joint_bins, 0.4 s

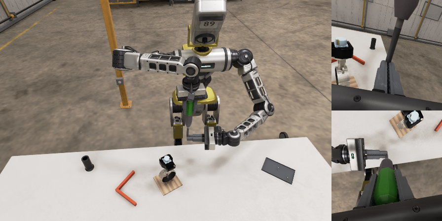R joints 122 34 -100 107 -62 91 66, 380 -108 384, 1 0 -100, 8 -100 1, 31. L joints 39 24 -62 89 -53 47 -84, 383 -99 208, -17 -98 -9, -99 17 0, 2. Torso joints 454. Base. Camera 1019 -227 944, -76 2 -65, 5 100 -3

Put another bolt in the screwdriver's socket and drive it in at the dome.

129 128 129 126 130 130 127 2 127 127 129 127 129 129 126 1 128 128 128 128
